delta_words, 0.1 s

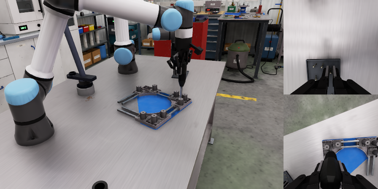R 178 334 964, 0 100 2, -70 1 -71, 34. L 209 481 1338, -1 100 -5, -94 1 35, 7. Camera 1283, -2 43 90, 100 4 0

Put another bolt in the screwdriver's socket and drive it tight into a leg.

R up 1 close 10 L right 0 open 1
